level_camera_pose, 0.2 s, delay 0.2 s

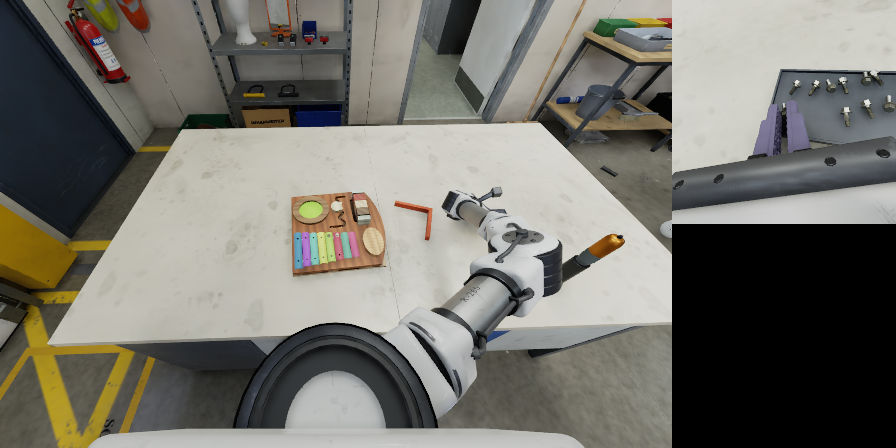R 530 657 566, 79 53 31, 36 -1 -93, 8. Base. Head 0 52. Camera 678, 0 79 62, 100 0 0
R632664392579553531536499407008 B500500500 E500500

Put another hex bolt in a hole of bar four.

R632661392579553531536499407005
